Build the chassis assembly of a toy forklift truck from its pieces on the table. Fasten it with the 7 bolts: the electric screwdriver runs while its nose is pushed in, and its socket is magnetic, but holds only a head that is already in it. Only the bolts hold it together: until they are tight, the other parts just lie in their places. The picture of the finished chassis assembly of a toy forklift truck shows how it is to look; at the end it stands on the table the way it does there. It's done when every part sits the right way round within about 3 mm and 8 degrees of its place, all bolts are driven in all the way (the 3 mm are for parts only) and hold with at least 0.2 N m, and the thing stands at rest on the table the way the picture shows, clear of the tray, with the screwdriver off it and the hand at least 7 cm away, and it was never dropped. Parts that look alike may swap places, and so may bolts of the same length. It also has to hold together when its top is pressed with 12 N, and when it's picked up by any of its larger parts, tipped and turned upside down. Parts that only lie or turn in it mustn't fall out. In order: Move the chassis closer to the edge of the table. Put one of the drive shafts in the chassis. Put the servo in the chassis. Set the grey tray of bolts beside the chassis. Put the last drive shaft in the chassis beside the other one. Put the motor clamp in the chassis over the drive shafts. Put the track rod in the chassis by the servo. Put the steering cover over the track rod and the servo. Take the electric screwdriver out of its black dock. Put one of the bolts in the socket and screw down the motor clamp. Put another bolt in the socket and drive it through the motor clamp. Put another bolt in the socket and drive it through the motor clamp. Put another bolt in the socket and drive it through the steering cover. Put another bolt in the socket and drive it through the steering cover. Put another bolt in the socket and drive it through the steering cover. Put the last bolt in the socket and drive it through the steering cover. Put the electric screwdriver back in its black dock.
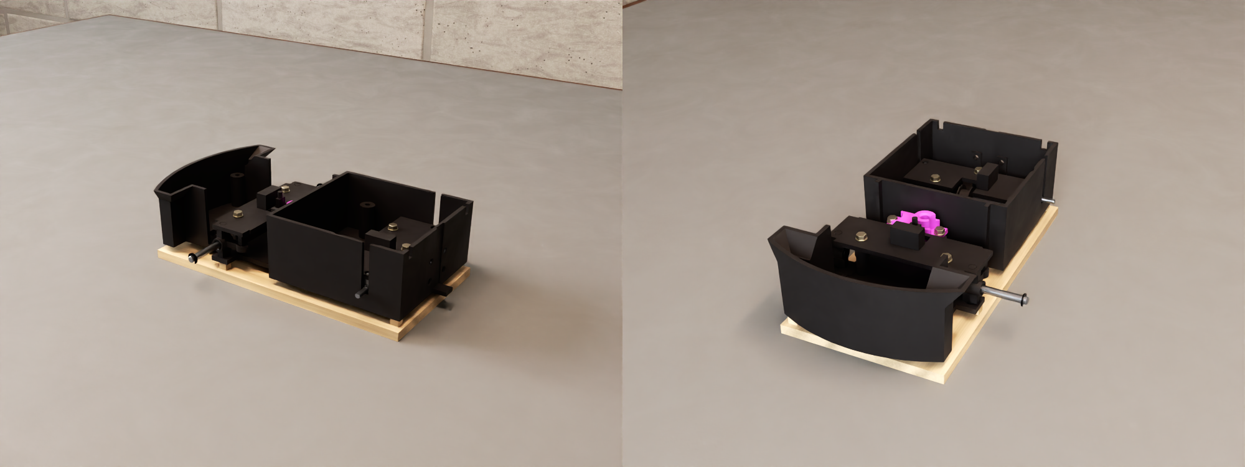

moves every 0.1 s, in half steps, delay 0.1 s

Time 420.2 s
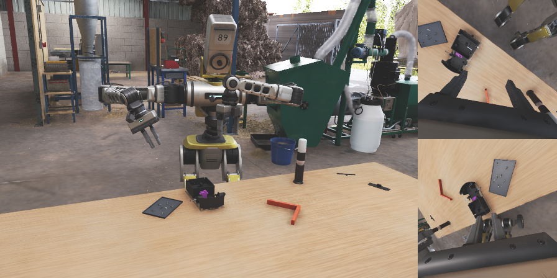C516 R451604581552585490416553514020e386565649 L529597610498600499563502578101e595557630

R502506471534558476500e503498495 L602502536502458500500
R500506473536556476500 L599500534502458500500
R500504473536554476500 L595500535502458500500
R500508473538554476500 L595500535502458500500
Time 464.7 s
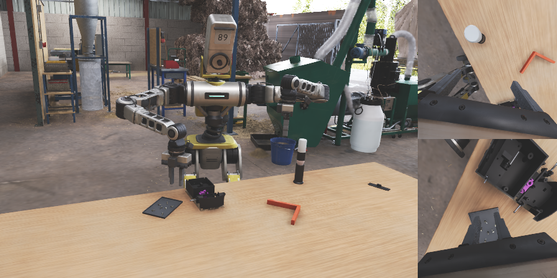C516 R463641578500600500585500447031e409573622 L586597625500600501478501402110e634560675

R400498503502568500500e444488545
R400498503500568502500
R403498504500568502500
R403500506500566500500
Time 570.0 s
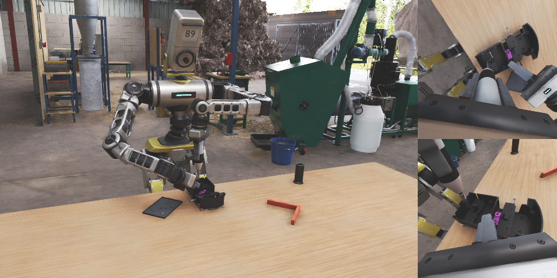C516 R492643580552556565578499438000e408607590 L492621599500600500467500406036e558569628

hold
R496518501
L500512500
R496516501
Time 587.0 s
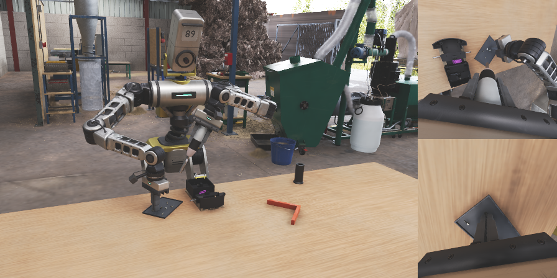C516 R453658553500600500431500573002e390592586 L488600577457589483410456498036e563572632

R500494502
R502476502
R502456500500500498500
R502446500502496498500
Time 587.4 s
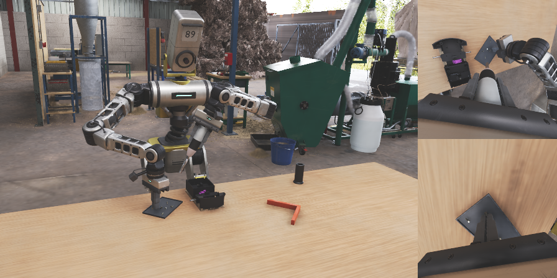C516 R453652553501600500431500573002e389591586 L488599577457589483410456498036e563573632

R502442502501484496500
R505444505502466491500
R506456509503452485500
R507478513504442481500
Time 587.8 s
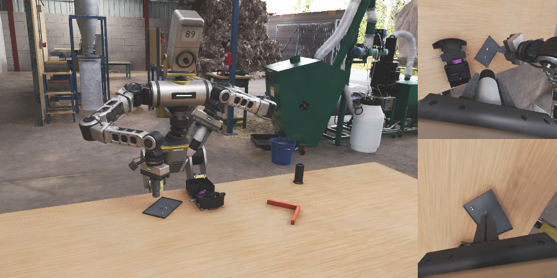C516 R455641555509600503414506550002e386587585 L488599577457589483410456498036e563573632

R509494512501436477500
R511500512497434476500
R509500512495436477500
R509500514493436475500
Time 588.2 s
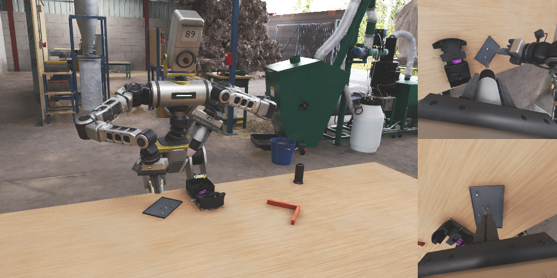C516 R457641558523597509403523503002e381587587 L488599577457589483410456498036e563573632

R509500514490436473500
R509498512488436472500
R511496512486438472500
R509498514484438471500
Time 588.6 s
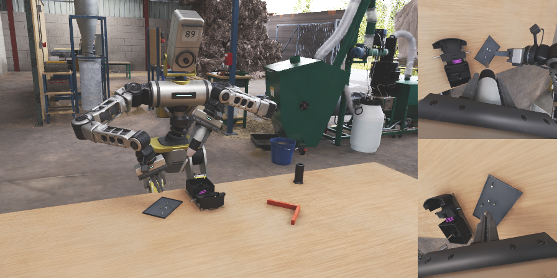C516 R458641560536592514416538462002e377588590 L488599577457589483410456498036e563573632

R509498514481438469500
R509498512479440470500
R508498510477442468500
R508498510474444467500
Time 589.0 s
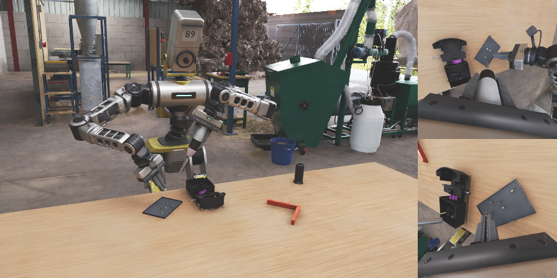C516 R461640563551584520458545421002e374590593 L488599577457589483410456498036e563573632

R509496512472446467500
R509496512471446467500
R509496512468448466500
R509496512466450464500
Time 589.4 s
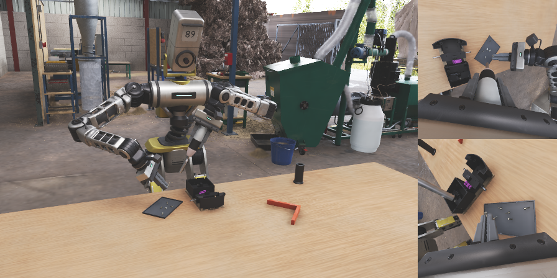C516 R463639566562574525504529404002e372593596 L488599577457589483410456498036e563573632

R507500513466452464500 L498502500
R506512511466458466500 L492512500
R506526509471466471500 L485522499
R506534507482480483500 L483530496
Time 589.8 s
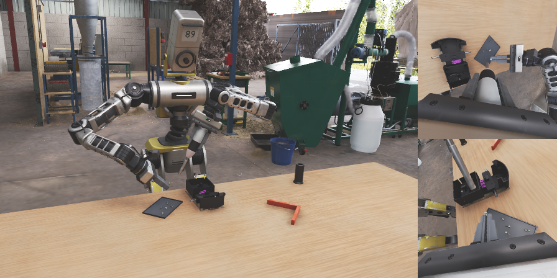C516 R464643568571565528535503406002e371597599 L486603577457589483410456498036e562574632

R503532503492492493500 L482532494
R500518502 L485528495
L489518498
L496506499
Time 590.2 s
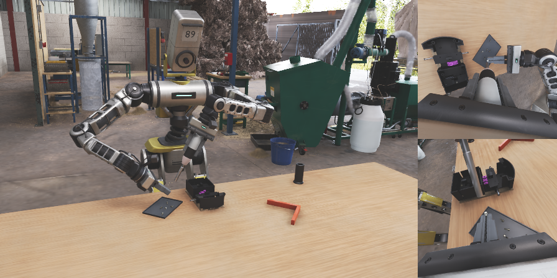C516 R464647568571564528536500407002e372600600 L483609576457589483410456498036e560577631

hold
hold
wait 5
R500500500500498500500
hold
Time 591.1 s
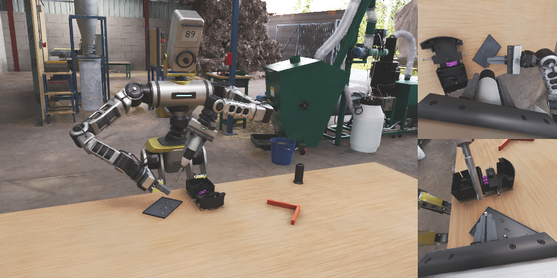C516 R464646568571564529537500407002e372600600 L483609576457589483410456498036e560577631

hold
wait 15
R502494502
R511482504
R516472507
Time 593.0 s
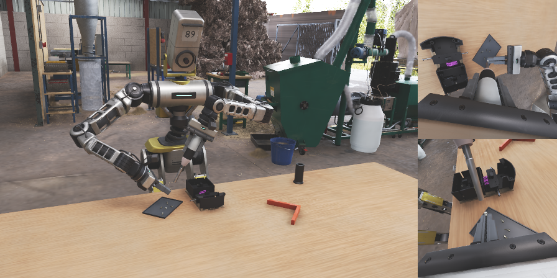C516 R466644569571564529537501407002e372599600 L483609576457589483410456498036e560577631

R516472507
R511478504
R505488503
hold
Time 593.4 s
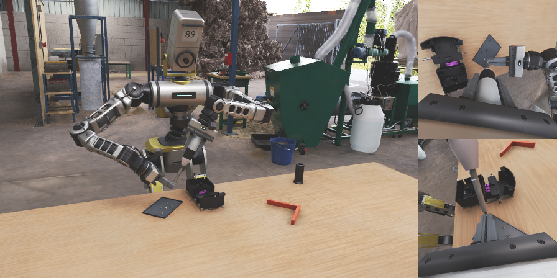C516 R468640570571564529537501407002e372598599 L483609576457589483410456498036e560577631

hold
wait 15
R500498500
R502496500
R502496502
